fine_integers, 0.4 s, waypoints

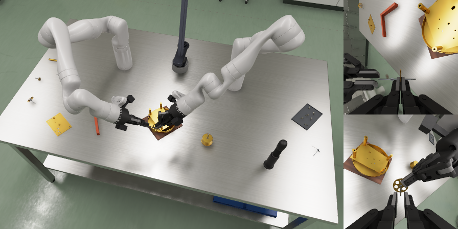R 553 -36 205, -30 64 -71, 30 76 57, 13. L 522 31 176, 30 -64 -71, -30 64 -71, 1. Camera 1139 258 1235, -54 -15 -83, -25 97 -1
55254,-3622,20463,-2625,-25748,-9241,1263,52176,3088,17639,-5986,26957,-11137,103

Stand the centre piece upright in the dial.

54924,-2846,19549,-2706,-25742,-9282,1263,52180,3097,17644,-5986,26953,-11143,38
